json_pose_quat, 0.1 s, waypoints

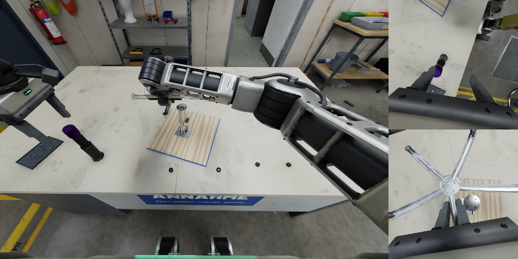R 558 98 201, 57 0 -82, -1 -100 0, 16. L 370 380 262, 0 0 -100, -100 0 0, 80. Base. Head 0 50. Camera 117 0 547, 64 0 -77, 0 -100 0
{"right": {"position": [0.558, 0.098, 0.201], "rotation": [0.000, 0.954, -0.005, 0.301], "gripper": 0.016}, "left": {"position": [0.370, 0.380, 0.262], "rotation": [0.001, 0.708, -0.707, 0.000], "gripper": 0.080}, "base": [0.000, 0.000, 0.000], "head": [0.001, 0.873]}

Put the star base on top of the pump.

{"right": {"position": [0.556, 0.096, 0.201], "rotation": [0.000, 0.953, -0.005, 0.302], "gripper": 0.000}, "base": [0.001, 0.000, 0.000], "head": [0.000, 0.859]}
